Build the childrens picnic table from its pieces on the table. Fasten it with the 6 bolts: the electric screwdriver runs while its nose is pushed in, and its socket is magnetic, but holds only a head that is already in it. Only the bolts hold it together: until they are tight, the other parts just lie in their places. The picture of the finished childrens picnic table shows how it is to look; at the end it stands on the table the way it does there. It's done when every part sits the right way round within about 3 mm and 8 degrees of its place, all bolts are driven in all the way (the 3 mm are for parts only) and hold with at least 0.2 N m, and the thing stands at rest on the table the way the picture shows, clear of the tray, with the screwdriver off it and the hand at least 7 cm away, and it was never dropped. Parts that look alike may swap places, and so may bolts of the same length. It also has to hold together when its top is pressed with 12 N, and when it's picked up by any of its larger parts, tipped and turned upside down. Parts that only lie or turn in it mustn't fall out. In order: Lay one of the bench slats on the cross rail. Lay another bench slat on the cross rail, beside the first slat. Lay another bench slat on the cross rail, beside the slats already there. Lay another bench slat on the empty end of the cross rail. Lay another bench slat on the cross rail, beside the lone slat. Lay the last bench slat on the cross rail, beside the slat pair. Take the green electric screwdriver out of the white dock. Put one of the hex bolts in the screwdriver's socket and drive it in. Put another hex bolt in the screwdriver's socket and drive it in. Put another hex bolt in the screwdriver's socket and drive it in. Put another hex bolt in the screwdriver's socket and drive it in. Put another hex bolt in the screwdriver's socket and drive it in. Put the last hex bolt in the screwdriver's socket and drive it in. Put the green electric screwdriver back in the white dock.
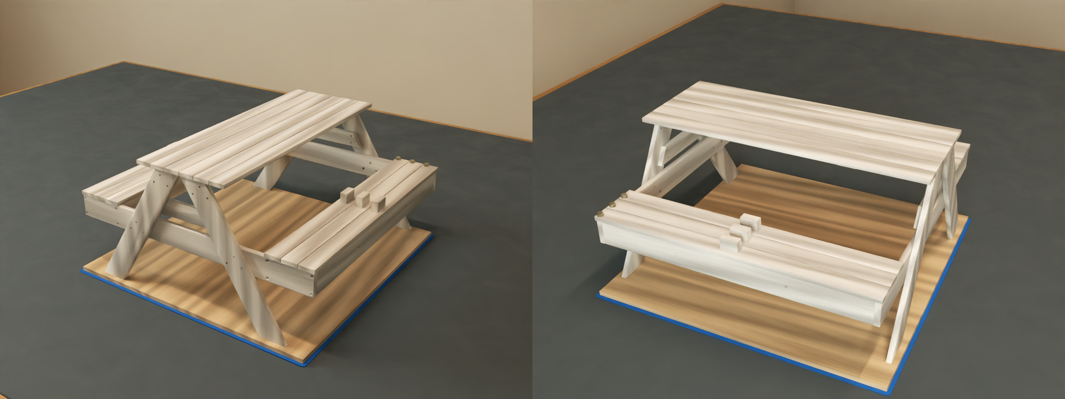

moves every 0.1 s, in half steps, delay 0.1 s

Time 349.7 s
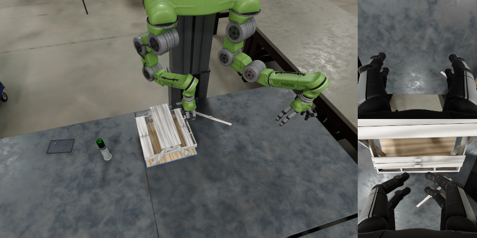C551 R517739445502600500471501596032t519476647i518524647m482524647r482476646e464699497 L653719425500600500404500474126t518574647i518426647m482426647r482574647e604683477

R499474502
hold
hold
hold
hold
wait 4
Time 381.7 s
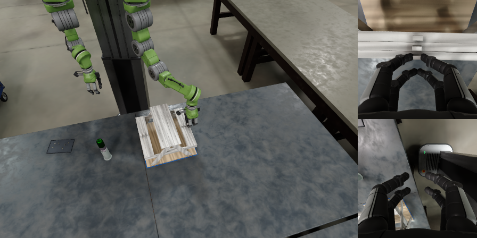C551 R374733491502600499497501600032t519476647i518524647m482524647r482476646e337696554 L521758447500600500471500596012t518513646i518485646m482493645r482506645e471706505

Lt500503500i500497500
Lt500502500
Lt500503500i500496500m500494500r500506500
L499498502t500504501i500495501m500493501r500507501
L499494502t500506501i500494501m500492501r500508501
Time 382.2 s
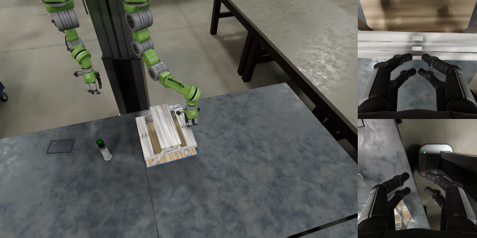C551 R374733491502600499497501600032t519476647i518524647m482524647r482476646e337696554 L521758447500600500471500596021t518518645i518480645m482489645r482511645e471706505

L498490503t500503501m500494501r500506501
L499488502t500502501m500494501r500507501
L500484503i500501500
L502480501t500502500i500499500m500494500r500506500
L499478502i500500501r500504500
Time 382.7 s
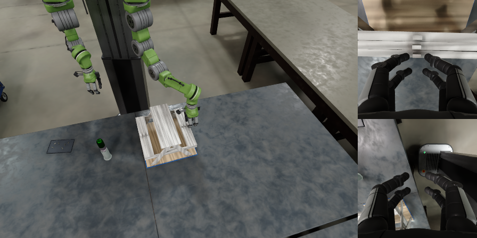C551 R374733491502600499497501600032t519476647i518524647m482524647r482476646e337696554 L521756447501600500471500596030t518522647i518476646m482480646r482521646e471705505

L497482500
Lt500501500
L499496502
Li500501499
hold
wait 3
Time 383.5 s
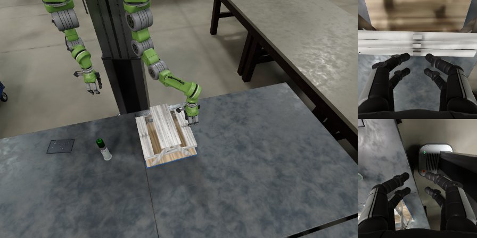C551 R374733491502600499497501600032t519476647i518524647m482524647r482476646e337696554 L521753447500600500471500596031t518524647i518477646m482476646r482524646e471704505

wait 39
L499490502t500505500i500494500m500495500r500505500
L499470502t500511500i500489500m500489500r500511500
L494446501500506500500t500514500i500485500m500485500r500515500
L486428499500520500500
L465428494500532500500t500506500
L436442482502538501500
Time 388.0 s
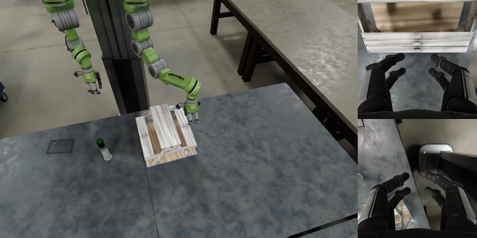C551 R374733491502600499497501600032t519476647i518524647m482524647r482476646e337696554 L520744447501600500477500597057t518537647i518464646m482464646r482536647e471701504

L413462473502538501500r500501500e466468502
Re501506498 L402478467502538501500
L398488466502540501500e463478502
L400494467502540501500
L402492467499540502500
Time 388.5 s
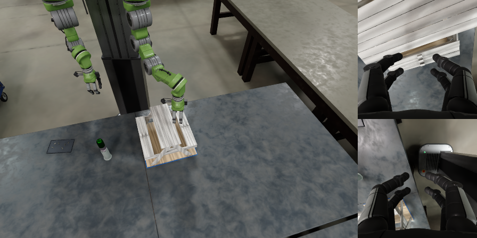C551 R374733491502600499497501600032t519476647i518524647m482524647r482476646e337697554 L499735440501600500510500599062t518539647i518461646m482461646r482539646e463695505

L404498468499538502500
L404496468499538502500
L406496469502540501500
L406496469500540503500
L403494470499540502500
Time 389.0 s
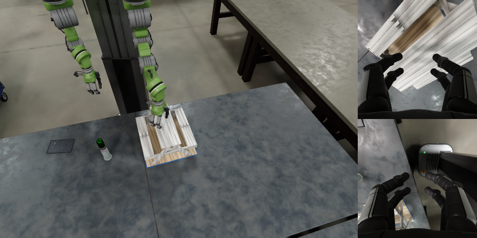C551 R374733491502600499497501600032t519476647i518524647m482524647r482476646e337697554 L475734431501600500544499590062t518539647i518461646m482461646r482539646e456693503

L403494470499538502500
L404492468499538502500
L402492467499538502500
L401492466499540502500
L401492466502540501500
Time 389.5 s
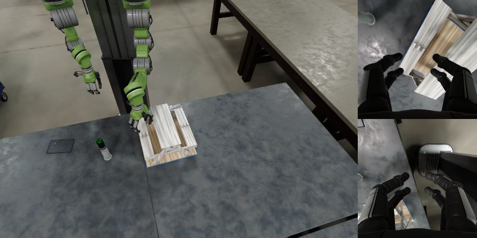C551 R374733491502600499497501600032t519476647i518524647m482524647r482476646e337697554 L450732422501600500572499570062t518539647i518461646m482461646r482539646e449692497

L404490465499538502500
L404490465499538502500
L402492467499538502500
L404494468499538502500
L407494471499538502500
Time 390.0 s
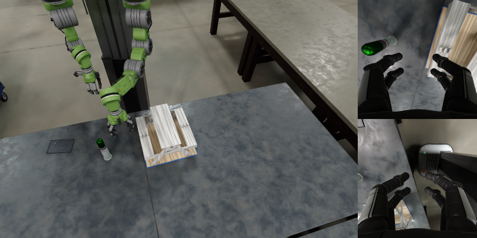C551 R374733491502600499497501600032t519476647i518524647m482524647r482476646e337697554 L424731413501600500591499541062t518539647i518461646m482461646r482539646e440687486

L407494471499538502500
L410492470499538502500
L419494472499534502500
L432494477499526502500e463488470
L452498487499518502500
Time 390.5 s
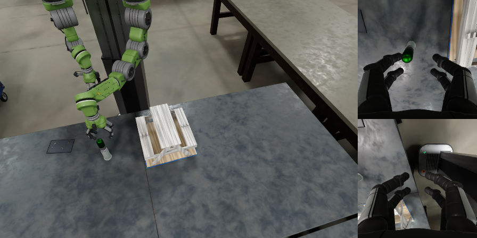C551 R373733491502600499497501600032t519476647i518524647m482524647r482476646e337697554 L401730405501600501600499509062t518539647i518461646m482461646r482539646e428681475

L479498494
hold
hold
hold
hold
